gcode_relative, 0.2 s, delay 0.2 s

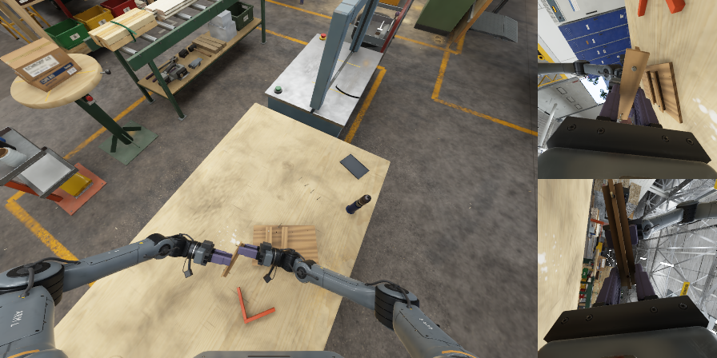R 285 110 155, 21 96 19, -47 -7 88, 28. L 246 164 139, -22 -95 -20, 46 8 -89, 28. Base. Head 0 64. Camera 222 0 931, 44 0 -90, 0 -100 0

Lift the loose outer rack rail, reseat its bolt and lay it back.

T1 G91 G1 X-0.5 Y-0.1 Z0.2 A0.0 B0.0 C0.0 S13.7
T2 G91 G1 X0.0 Y0.0 Z0.0 A0.0 B0.0 C0.0 S0.0
